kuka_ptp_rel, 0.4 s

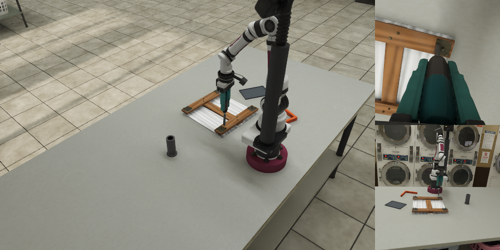R joints 5 2 137 -13 49 -23, 246 -23 158, 0 0 -100, -8 100 0, 27. Camera -442 906 975, 55 -55 -62, -73 -68 -5

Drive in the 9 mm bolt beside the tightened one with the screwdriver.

PTP_REL {A1 0.12, A2 0.05, A3 0.69, A4 0.25, A5 -0.88, A6 0.13}
GRIP(0.0)
